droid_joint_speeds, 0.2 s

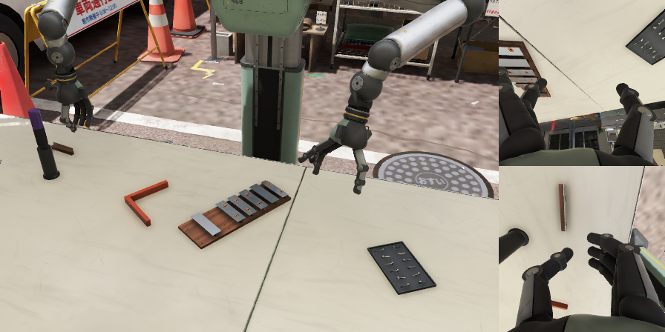R joints 86 81 -107 102 -70 -4 -69, 403 -503 95, -1 1 -100, -100 3 1, 22, tips 0 -23 144, 23 17 146, 0 17 146, -23 17 146. L joints 81 73 -99 116 -51 -18 3, 524 328 143, 40 -15 -91, 52 85 9, 111, tips 0 66 145, 23 -103 129, 0 -63 147, -23 -102 129. Torso joints 768. Base. Camera 1494 392 808, -80 -24 -56, -29 96 1

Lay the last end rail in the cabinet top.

[-0.10, 0.15, 0.03, -0.37, 0.14, 0.11, -0.10, 0.91, 0.000, 0.003, -0.006, 0.000, -0.004, -0.006, 0.000, -0.005, -0.006, 0.000, 0.000, 0.000, 0.00, 0.00, 0.00, 0.00, 0.00, 0.00, 0.00, 0.12, 0.000, 0.000, 0.000, 0.000, 0.000, 0.000, 0.000, 0.000, 0.000, 0.000, 0.000, 0.000, 0.000, 0.000, 0.000, 0.00]
